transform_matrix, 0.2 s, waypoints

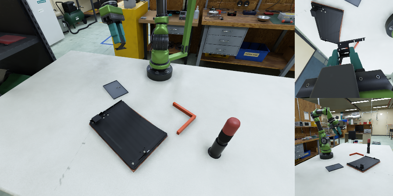R 82 -261 309, 47 0 -89, -58 76 -30, 31. Camera 678 -441 542, -65 33 -69, 47 88 -2
matrix: -0.672 -0.577 0.465 0.082 -0.650 0.760 0.004 -0.261 -0.356 -0.300 -0.885 0.309; gripper: 0.031

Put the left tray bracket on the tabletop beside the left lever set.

matrix: -0.673 -0.568 0.474 0.117 -0.645 0.764 0.000 -0.280 -0.362 -0.306 -0.881 0.279; gripper: 0.025
